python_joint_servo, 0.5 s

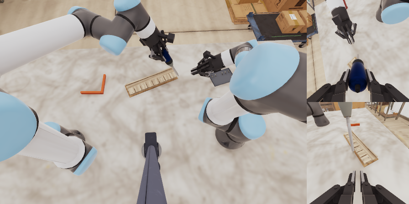R joints -30 -12 143 104 46 58, 397 -264 123, 6 77 -64, 99 -12 -6, 10. L joints 34 3 106 126 67 -77, 392 -78 277, 0 -48 -88, -91 36 -19, 36. Camera -100 -3 841, 41 -2 -91, -6 -100 0
right.servo_j([-0.516, -0.213, 2.501, 1.814, 0.801, 1.012])
right.gripper.move(0.010)
left.servo_j([0.589, 0.054, 1.850, 2.194, 1.161, -1.343])
left.gripper.move(0.036)

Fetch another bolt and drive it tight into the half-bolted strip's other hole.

right.servo_j([-0.543, -0.322, 2.553, 2.123, 1.048, 1.702])
left.servo_j([0.658, 0.098, 1.710, 1.950, 1.392, -1.321])
left.gripper.move(0.026)
